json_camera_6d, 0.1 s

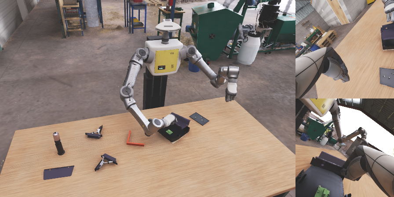R 195 187 1488, 42 46 78, 66 -75 9, 0, tips 17 43 133, 18 54 135, 7 49 68, -11 46 60. L 616 19 1510, -4 81 58, 14 -57 81, 0, tips 19 -45 122, 20 -54 123, 7 -48 70, -11 -46 62. Base. Camera 1892, 4 -81 -58
{"right": {"position": [0.195, 0.187, 1.488], "rotation": [-0.624, -0.482, 0.615, 0.661, -0.745, 0.086], "gripper": 0.000, "thumb": [0.017, 0.043, 0.133], "index": [0.018, 0.054, 0.135], "middle": [0.007, 0.049, 0.068], "ring": [-0.011, 0.046, 0.060]}, "left": {"position": [0.616, 0.019, 1.510], "rotation": [-0.990, -0.107, 0.090, 0.136, -0.574, 0.807], "gripper": 0.000, "thumb": [0.019, -0.045, 0.122], "index": [0.020, -0.054, 0.123], "middle": [0.007, -0.048, 0.070], "ring": [-0.011, -0.046, 0.062]}, "base": [0.000, 0.000, 0.000]}

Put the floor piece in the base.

{"right": {"position": [0.195, 0.187, 1.488], "rotation": [-0.624, -0.484, 0.614, 0.659, -0.748, 0.080], "gripper": 0.000, "thumb": [0.020, 0.074, 0.117], "index": [0.025, 0.023, 0.117], "middle": [0.007, 0.049, 0.068], "ring": [-0.011, 0.046, 0.061]}, "left": {"position": [0.616, 0.019, 1.510], "rotation": [-0.990, -0.107, 0.090, 0.135, -0.574, 0.807], "gripper": 0.000, "thumb": [0.019, -0.049, 0.121], "index": [0.021, -0.051, 0.121], "middle": [0.007, -0.048, 0.070], "ring": [-0.011, -0.046, 0.061]}, "base": [0.000, 0.000, 0.000]}
